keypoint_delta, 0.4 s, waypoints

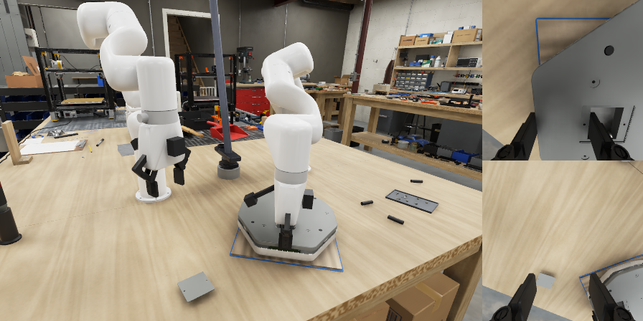R -176 265 567, 0 100 0, 56 0 83, 72. L 119 391 553, 0 100 0, 18 0 98, 68. Camera 456, 1 34 94, 100 -2 0

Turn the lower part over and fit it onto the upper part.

R500500500 L500503499499501491502501510
